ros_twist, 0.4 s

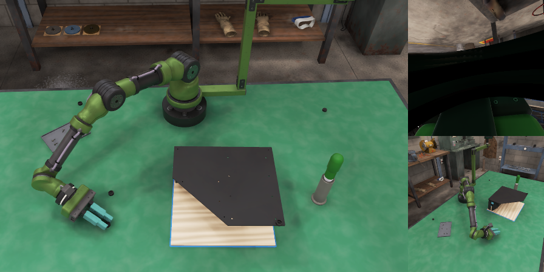R 474 -251 19, 45 79 -41, -87 50 0, 16. Camera 1041 -29 1005, -67 7 -74, 8 100 3

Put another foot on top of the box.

twist: {linear: {x: 0.003, y: 0.008, z: 0.008}, angular: {x: -0.42, y: 0.24, z: 0.00}}
gripper: {position: 0.000}
